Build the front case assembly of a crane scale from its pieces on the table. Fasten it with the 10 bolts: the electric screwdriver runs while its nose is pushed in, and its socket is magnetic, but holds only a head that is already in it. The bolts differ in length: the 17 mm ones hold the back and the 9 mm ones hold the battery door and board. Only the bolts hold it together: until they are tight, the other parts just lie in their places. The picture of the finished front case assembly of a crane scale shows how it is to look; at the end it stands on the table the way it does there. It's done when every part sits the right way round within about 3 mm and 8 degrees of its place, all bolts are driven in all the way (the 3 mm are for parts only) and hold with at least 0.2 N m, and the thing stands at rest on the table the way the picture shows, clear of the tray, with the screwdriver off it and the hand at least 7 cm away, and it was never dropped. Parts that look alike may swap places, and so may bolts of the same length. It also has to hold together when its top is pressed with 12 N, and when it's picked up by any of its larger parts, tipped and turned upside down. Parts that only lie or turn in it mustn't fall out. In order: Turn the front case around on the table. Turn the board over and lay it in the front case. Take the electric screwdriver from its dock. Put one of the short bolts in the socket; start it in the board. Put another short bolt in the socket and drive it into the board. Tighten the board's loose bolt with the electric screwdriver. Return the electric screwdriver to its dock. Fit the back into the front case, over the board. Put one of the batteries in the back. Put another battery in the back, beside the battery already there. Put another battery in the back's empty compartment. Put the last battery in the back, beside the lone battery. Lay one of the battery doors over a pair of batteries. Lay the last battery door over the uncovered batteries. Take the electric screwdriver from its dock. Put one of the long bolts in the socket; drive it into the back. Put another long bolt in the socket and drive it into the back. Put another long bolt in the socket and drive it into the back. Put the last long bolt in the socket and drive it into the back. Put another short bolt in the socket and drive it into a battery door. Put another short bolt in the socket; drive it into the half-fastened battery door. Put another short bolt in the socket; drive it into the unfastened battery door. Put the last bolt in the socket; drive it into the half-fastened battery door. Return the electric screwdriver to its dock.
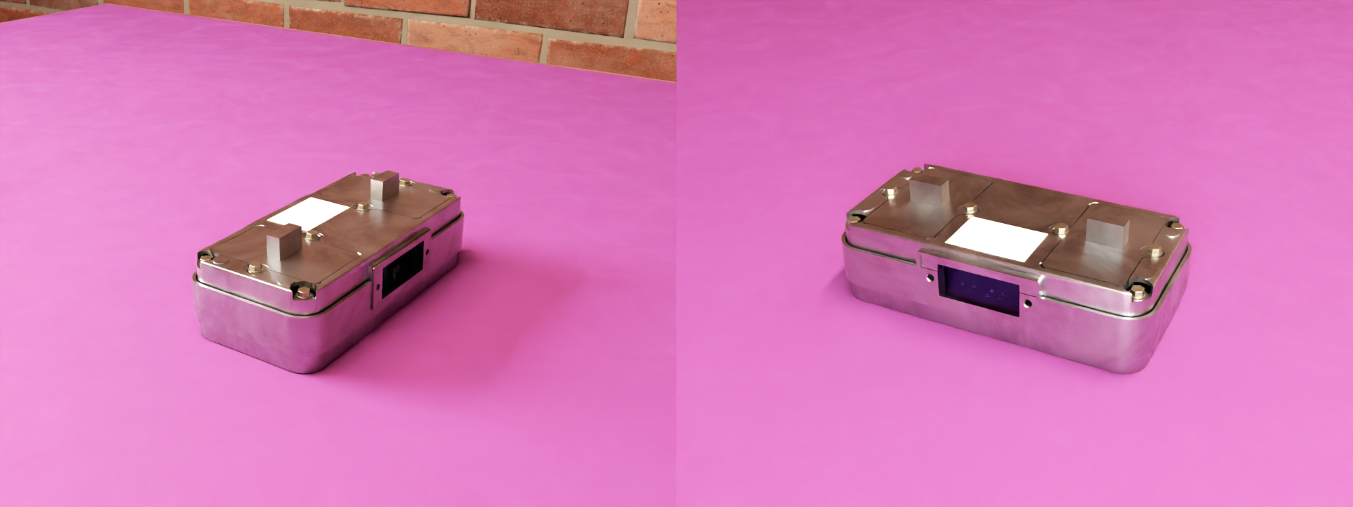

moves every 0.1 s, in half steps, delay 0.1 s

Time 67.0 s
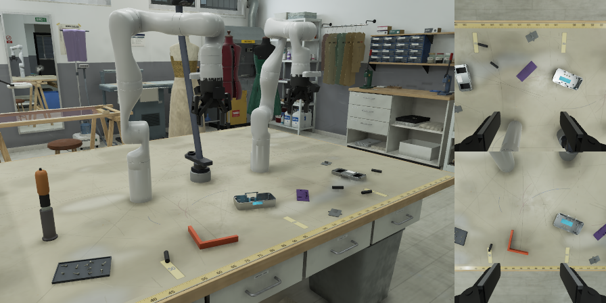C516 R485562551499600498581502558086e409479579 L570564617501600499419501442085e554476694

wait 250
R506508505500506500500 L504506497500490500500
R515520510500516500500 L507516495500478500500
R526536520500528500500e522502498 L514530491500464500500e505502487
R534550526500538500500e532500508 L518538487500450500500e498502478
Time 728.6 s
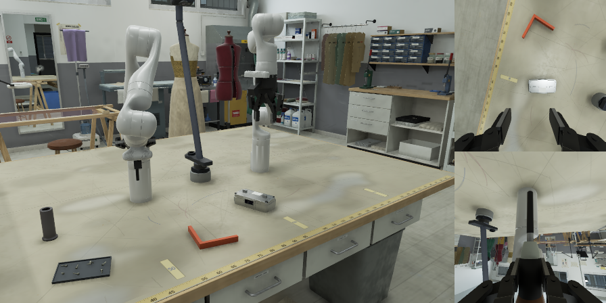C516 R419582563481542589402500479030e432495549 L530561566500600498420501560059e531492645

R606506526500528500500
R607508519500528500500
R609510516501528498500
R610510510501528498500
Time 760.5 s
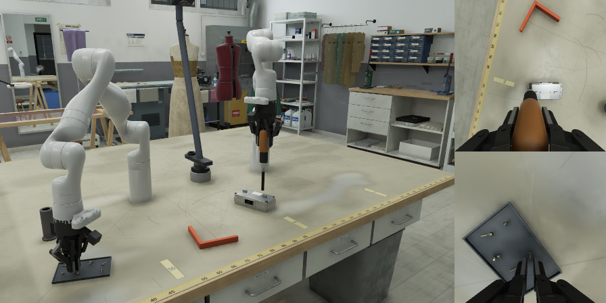C516 R388645470496600503462502408009e397512525 L530583567500600498420501560036e531491645

R500510500
R500510500
hold
hold
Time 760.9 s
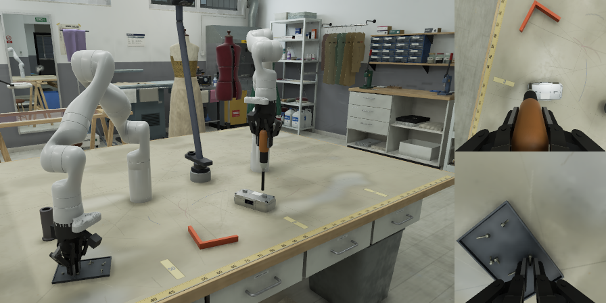C516 R388647469496600503462502408009e397513525 L530583567500600498420501560036e531491645

hold
hold
hold
Re488502501
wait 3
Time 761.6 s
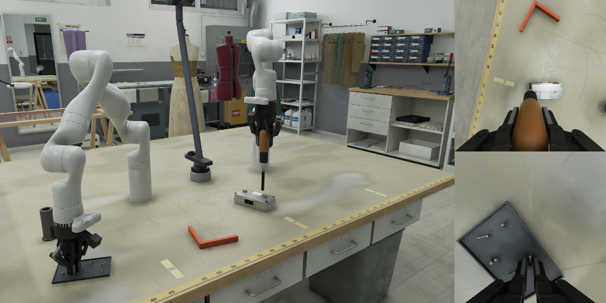C516 R388647469496600503462502408009e395513525 L530583567500600498420501560036e531491645

hold
hold
R500502500500500500495
R500502500500500500495
R500502500500500500495
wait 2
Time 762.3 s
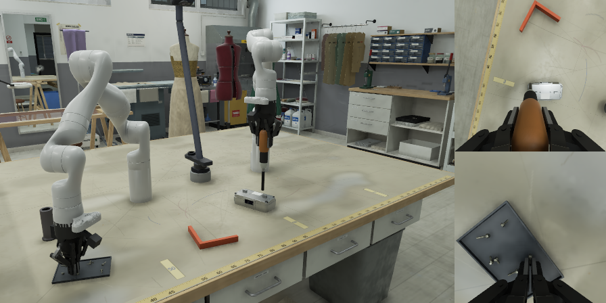C516 R388647469496600503462502408002e395513525 L530583567500600498420501560036e531491645

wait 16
R500498500
R500490500
R500480500
R501472498
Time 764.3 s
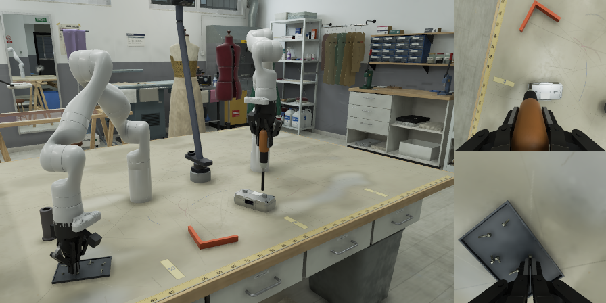C516 R388645469496600503462502408002e395512526 L530583567500600498420501560036e531491645

R500472500
R500476500
R500486500
R500498500
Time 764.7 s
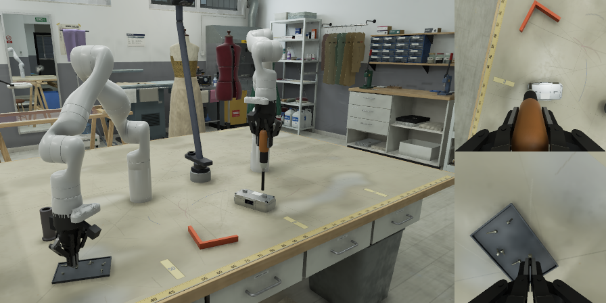C516 R388640469496600503462502408002e396509528 L530583567500600498420501560036e531491645

hold
hold
Re490500502
hold
hold
